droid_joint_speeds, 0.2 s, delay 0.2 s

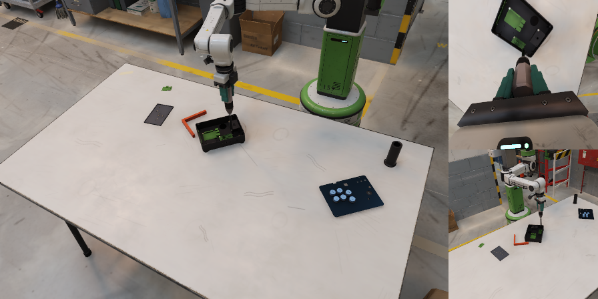R joints 72 93 -93 88 -86 87 107, 789 -227 1031, 0 0 -100, -100 3 0, 33. Torso joints 451. Base. Camera 1725 373 1897, -56 -39 -73, -49 87 -9

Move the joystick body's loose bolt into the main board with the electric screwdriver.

[0.00, 0.00, 0.00, 0.00, 0.00, 0.00, 0.00, 1.00, 0.000, 0.000, 0.000, 0.00]
